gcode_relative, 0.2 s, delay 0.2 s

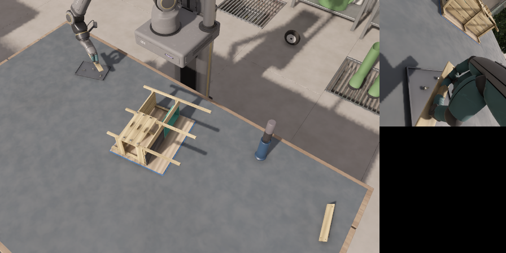R 350 -205 46, 0 0 -100, 40 92 0, 6, tips 14 26 90, 15 52 91, 5 38 53. Base. Camera 1034 855 1138, -48 -35 -81, -60 80 1

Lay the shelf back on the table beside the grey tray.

G91 G1 X-23.0 Y-31.0 Z-4.6 A0.0 B0.1 C5.6 S0.0
